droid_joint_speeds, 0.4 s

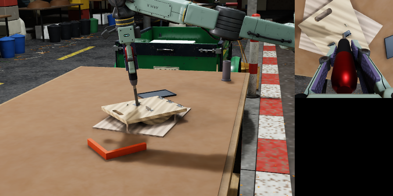R joints -45 103 83 53 77 107 -29, 827 179 191, -9 -10 -99, 31 -95 7, 29. Torso joints 610. Base. Camera 386 1511 483, 27 -92 -28, -96 -27 -2

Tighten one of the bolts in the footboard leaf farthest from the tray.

[-0.02, 0.02, 0.00, 0.04, 0.02, -0.02, -0.02, 0.88, 0.000, 0.000, 0.000, 0.000]
